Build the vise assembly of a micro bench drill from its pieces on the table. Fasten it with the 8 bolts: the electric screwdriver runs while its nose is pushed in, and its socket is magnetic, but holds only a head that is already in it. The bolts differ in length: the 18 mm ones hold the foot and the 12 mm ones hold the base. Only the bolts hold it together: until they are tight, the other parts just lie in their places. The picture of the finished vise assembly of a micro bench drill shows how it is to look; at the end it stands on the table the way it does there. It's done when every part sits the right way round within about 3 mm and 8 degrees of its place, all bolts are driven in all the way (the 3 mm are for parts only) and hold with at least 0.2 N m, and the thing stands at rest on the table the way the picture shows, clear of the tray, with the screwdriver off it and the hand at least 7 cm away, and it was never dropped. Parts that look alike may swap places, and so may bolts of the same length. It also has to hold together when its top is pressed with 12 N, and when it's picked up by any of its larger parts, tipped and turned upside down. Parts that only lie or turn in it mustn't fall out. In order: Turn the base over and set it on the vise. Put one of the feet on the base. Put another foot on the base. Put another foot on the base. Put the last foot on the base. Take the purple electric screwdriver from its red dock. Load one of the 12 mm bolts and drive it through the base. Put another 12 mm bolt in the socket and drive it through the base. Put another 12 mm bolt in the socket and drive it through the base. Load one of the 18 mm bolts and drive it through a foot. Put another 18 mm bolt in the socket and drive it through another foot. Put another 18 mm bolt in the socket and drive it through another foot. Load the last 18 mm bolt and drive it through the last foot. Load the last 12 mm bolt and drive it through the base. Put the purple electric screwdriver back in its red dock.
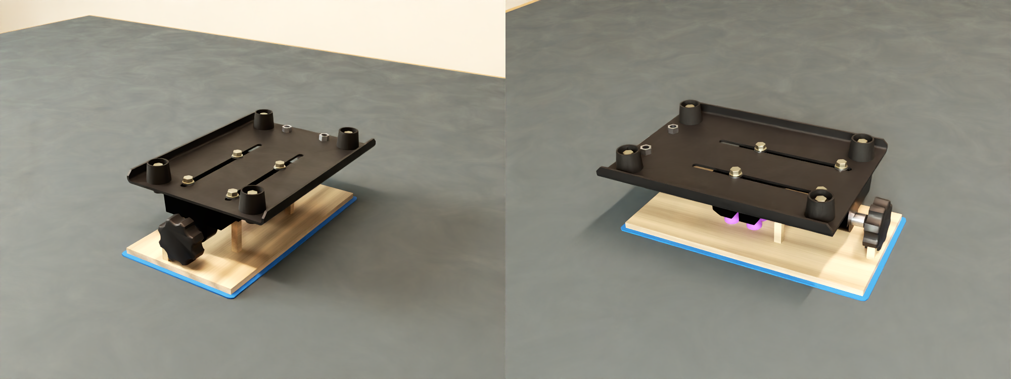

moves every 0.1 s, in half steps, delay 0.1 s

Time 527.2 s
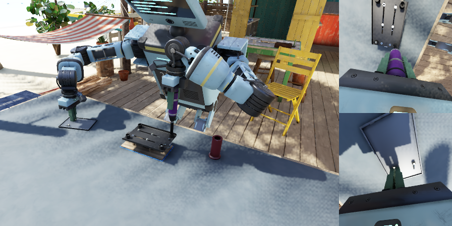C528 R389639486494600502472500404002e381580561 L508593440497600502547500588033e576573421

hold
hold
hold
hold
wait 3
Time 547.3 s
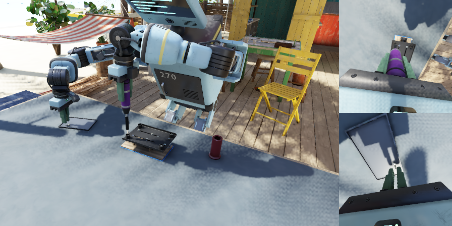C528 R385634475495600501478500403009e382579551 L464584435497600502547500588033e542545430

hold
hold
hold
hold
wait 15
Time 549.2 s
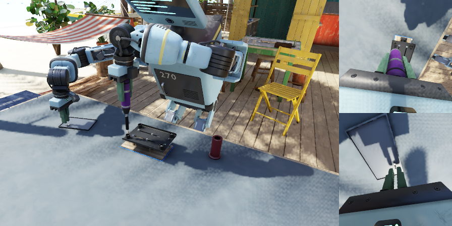C528 R385634475495600501478500403009e382579551 L464584435497600502547500588033e542545430

hold
hold
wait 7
R500502500500502500500 L500500500
R500504500500506500500 L499502503
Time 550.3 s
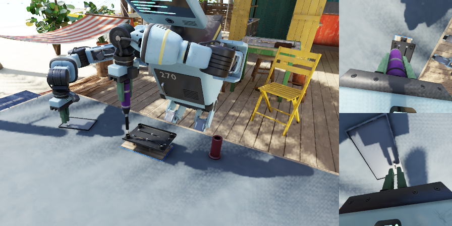C528 R385634475495600501478500403009e382579551 L464584435497600502547500588033e542545430

R500508500500508500500 L499504503
R500508500 L501506502
R501508502 L501506502
R501508502 L500502500
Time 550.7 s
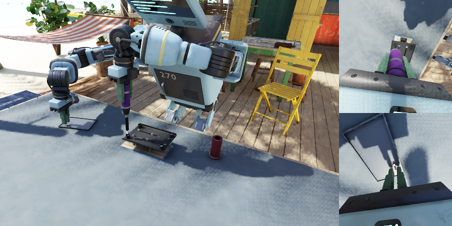C528 R385636475495600501473500404009e382580551 L464585435497600502547500588033e542545429

R500508500 L500500500
R500508500 L500502500
R502508499
R502506499
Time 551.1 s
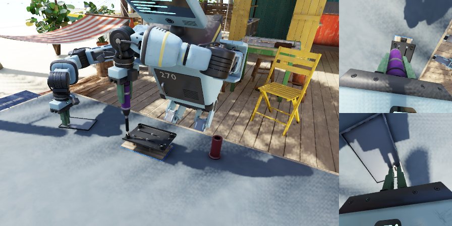C528 R385638475495600501473500404009e382580551 L464586435497600502547500588033e542546429

R500504500
R500504500
R500504500
R501504502
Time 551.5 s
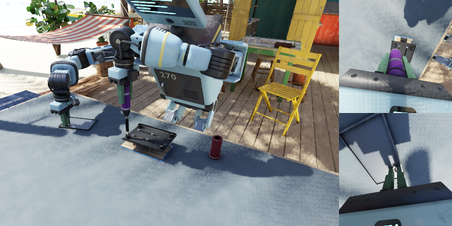C528 R386639475495600501473500404009e382581551 L464587435497600502547500588033e542546429

R501504502
R500504500
R500500500
hold
hold
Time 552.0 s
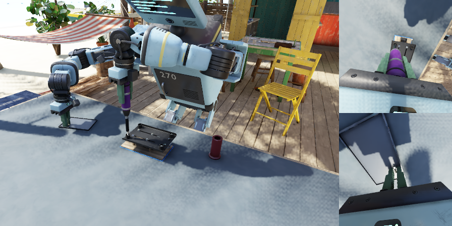C528 R386639475495600501474500404009e382581551 L464586435497600502547500588033e542546429

hold
hold
hold
R500500500500500500491
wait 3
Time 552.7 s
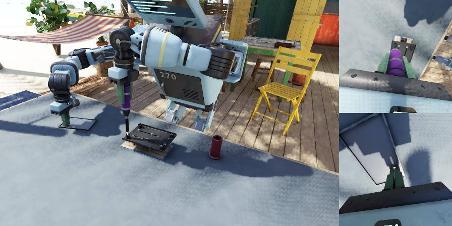C528 R386639475495600501474500404002e382581551 L464586435497600502547500588033e542546429

R500500500
hold
hold
hold
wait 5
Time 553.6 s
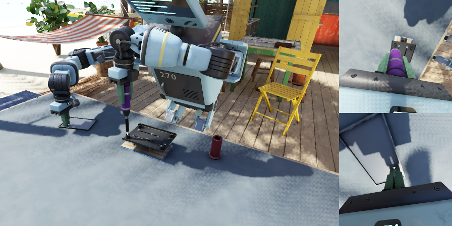C528 R386639475495600501474500404002e382581551 L464586435497600502547500588033e542546429

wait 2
L500500500
L500502500
L500504500
L500504500
L500504500
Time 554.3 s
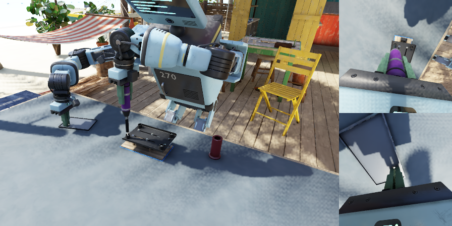C528 R386639475495600501474500404002e382581551 L464587435497600502547500588033e542546429

L502504499
L500506500
L500504500
L501504502
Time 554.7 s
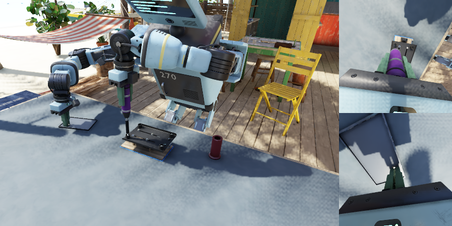C528 R386639475495600501474500404002e382581551 L464589435497600502547499588033e542547429

L501504502
L500504500
L499504498
L500504500
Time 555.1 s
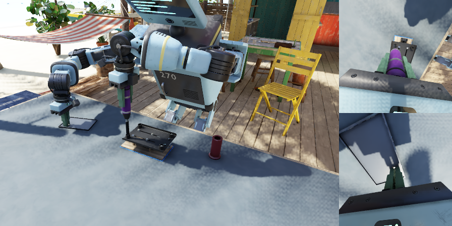C528 R386639475495600501474500404002e382581551 L464590435497600502547500588033e542548429

L500504500
L500508500
L500498500
hold
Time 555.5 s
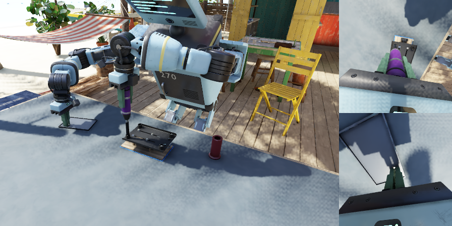C528 R386639475495600501474500404002e382581551 L464591435497600502547500588033e542548429

hold
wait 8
L500500500
L500504500
L500508500
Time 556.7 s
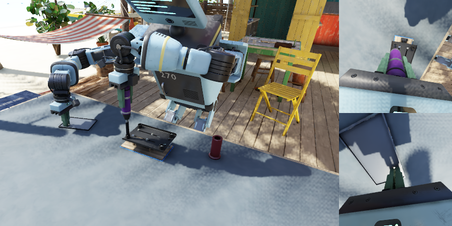C528 R386639475495600501474500404002e382581551 L464590435497600502547500588033e542548429

L500512500
hold
hold
L498510501
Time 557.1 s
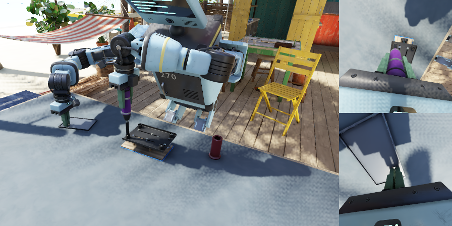C528 R386639475495600501474500404002e382581551 L465591435497600502547500588033e542549429

hold
L500510500
L500510500
hold
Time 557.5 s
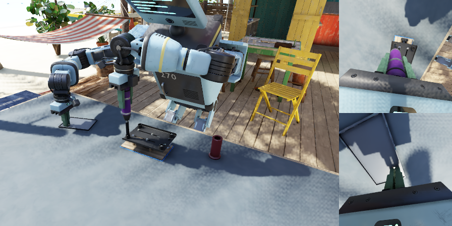C528 R386639475495600501474500404002e382581551 L464591435497600502547500588033e542549429

hold
L500512500
hold
hold
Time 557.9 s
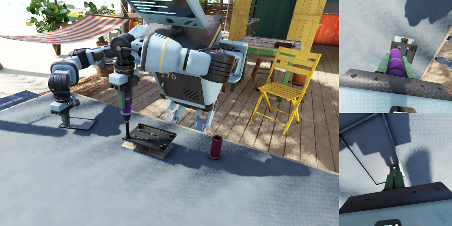C528 R386639475495600501474500404002e382581551 L464592435497600502547500588033e542549428

hold
L498512501
hold
hold
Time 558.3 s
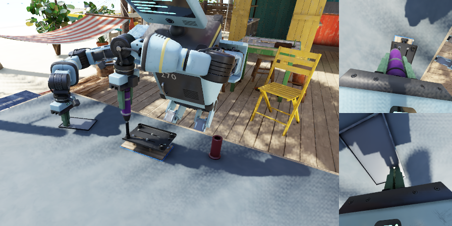C528 R386639475495600501474500404002e382581551 L464592435497600502547500588033e542549428

hold
hold
L500512500
hold
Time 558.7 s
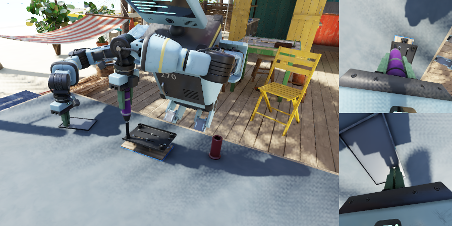C528 R386639475495600501474500404002e382581551 L464592435497600502547500588033e542549429

hold
hold
hold
L500512500
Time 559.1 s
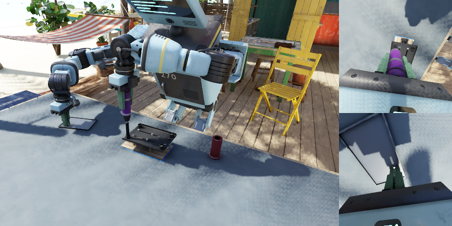C528 R386639475495600501474500404002e382581551 L464592435497600502547500588033e542549428

hold
hold
hold
hold
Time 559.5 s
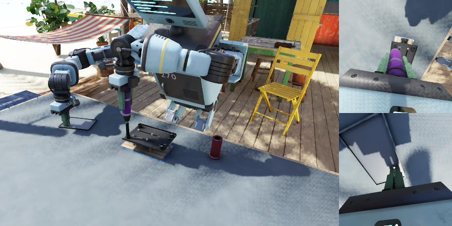C528 R386639475495600501474500404002e382581551 L464592435497600502547500588033e542550428

L498512501
hold
hold
hold
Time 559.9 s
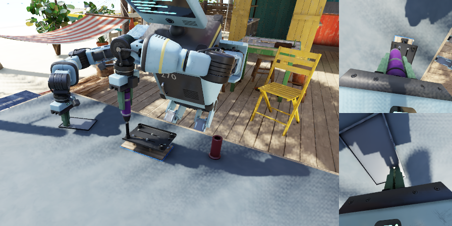C528 R386639475495600501474500404002e382581551 L464593435497600502547500588033e542550428

hold
L500512500
hold
hold
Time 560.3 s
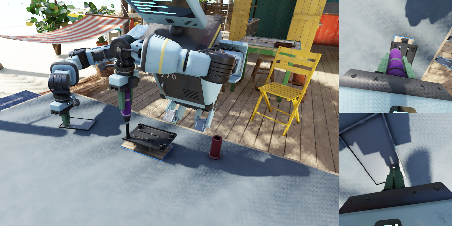C528 R386639475495600501474500404002e382581551 L464593435497600502547500588033e542550428

hold
hold
hold
hold
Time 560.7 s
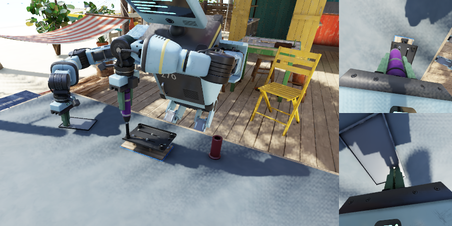C528 R386639475495600501474500404002e382581551 L464593435497600502547500588033e542550428

hold
hold
Le451678516
hold
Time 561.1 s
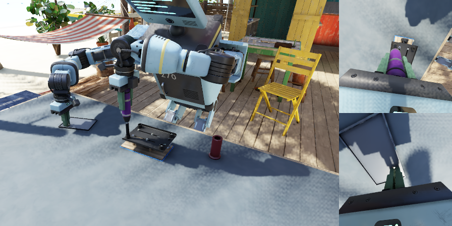C528 R386639475495600501474500404002e382581551 L464593436497600501548500588033e542550428

L501514494
hold
hold
hold
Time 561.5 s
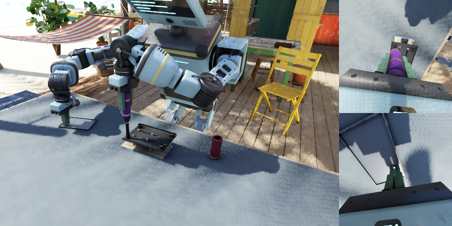C528 R386639475495600501474500404002e382581551 L464593435497600502547500588033e535571431

hold
hold
hold
hold
